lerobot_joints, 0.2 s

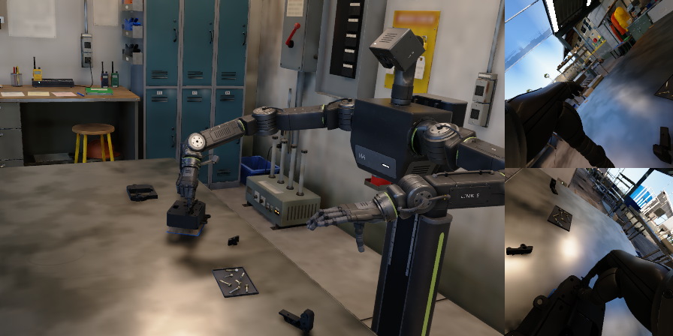R joints 78 44 -93 53 125 -55 -61, 633 -289 114, -3 4 -100, 56 83 2, 9, tips 13 26 104, 12 56 106, 5 38 52, -9 36 47, -18 35 43. L joints 62 87 -67 107 91 -23 -5, 543 371 257, 39 -16 -91, -84 34 -43, 81, tips 12 28 93, 18 -106 93, 3 -106 95, -10 -106 92, -25 -102 73. Torso joints 713. Base. Camera 1172 1163 699, -44 -85 -28, -89 45 6
{"right_j1.pos": 77.8, "right_j2.pos": 43.6, "right_j3.pos": -92.6, "right_j4.pos": 52.7, "right_j5.pos": 124.6, "right_j6.pos": -54.5, "right_j7.pos": -61.4, "right_grip.pos": 11, "right_thumb_x.pos": 12.6, "right_thumb_y.pos": 25.6, "right_thumb_z.pos": 104.2, "right_index_x.pos": 12.3, "right_index_y.pos": 56.3, "right_index_z.pos": 105.8, "right_middle_x.pos": 5.3, "right_middle_y.pos": 37.9, "right_middle_z.pos": 52.2, "right_ring_x.pos": -8.8, "right_ring_y.pos": 35.8, "right_ring_z.pos": 46.7, "right_little_x.pos": -18.1, "right_little_y.pos": 34.7, "right_little_z.pos": 42.8, "left_j1.pos": 61.8, "left_j2.pos": 87.2, "left_j3.pos": -67.3, "left_j4.pos": 107.5, "left_j5.pos": 91.4, "left_j6.pos": -23.1, "left_j7.pos": -4.9, "left_grip.pos": 100, "left_thumb_x.pos": 12.2, "left_thumb_y.pos": 27.5, "left_thumb_z.pos": 92.9, "left_index_x.pos": 17.8, "left_index_y.pos": -106.1, "left_index_z.pos": 93.2, "left_middle_x.pos": 3.3, "left_middle_y.pos": -106.3, "left_middle_z.pos": 94.8, "left_ring_x.pos": -10.4, "left_ring_y.pos": -106.5, "left_ring_z.pos": 91.8, "left_little_x.pos": -24.8, "left_little_y.pos": -102.3, "left_little_z.pos": 73.5, "t1.pos": 713.1, "forward.pos": 0.0, "left.pos": 0.0, "turn_left.pos": 0.0}

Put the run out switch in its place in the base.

{"right_j1.pos": 77.9, "right_j2.pos": 43.1, "right_j3.pos": -93.9, "right_j4.pos": 51.9, "right_j5.pos": 125.7, "right_j6.pos": -54.1, "right_j7.pos": -62.3, "right_grip.pos": 0, "right_thumb_x.pos": 12.9, "right_thumb_y.pos": 34.7, "right_thumb_z.pos": 102.0, "right_index_x.pos": 14.2, "right_index_y.pos": 46.0, "right_index_z.pos": 102.8, "right_middle_x.pos": 5.2, "right_middle_y.pos": 37.9, "right_middle_z.pos": 52.2, "right_ring_x.pos": -9.0, "right_ring_y.pos": 36.1, "right_ring_z.pos": 46.3, "right_little_x.pos": -17.5, "right_little_y.pos": 33.9, "right_little_z.pos": 43.5, "left_j1.pos": 62.0, "left_j2.pos": 87.3, "left_j3.pos": -67.2, "left_j4.pos": 107.5, "left_j5.pos": 91.5, "left_j6.pos": -23.3, "left_j7.pos": -4.9, "left_grip.pos": 100, "left_thumb_x.pos": 12.1, "left_thumb_y.pos": 27.7, "left_thumb_z.pos": 92.8, "left_index_x.pos": 17.7, "left_index_y.pos": -105.7, "left_index_z.pos": 93.8, "left_middle_x.pos": 2.9, "left_middle_y.pos": -106.9, "left_middle_z.pos": 94.3, "left_ring_x.pos": -10.4, "left_ring_y.pos": -106.6, "left_ring_z.pos": 91.7, "left_little_x.pos": -24.5, "left_little_y.pos": -102.8, "left_little_z.pos": 73.2, "t1.pos": 711.4, "forward.pos": 0.0, "left.pos": 0.0, "turn_left.pos": 0.0}
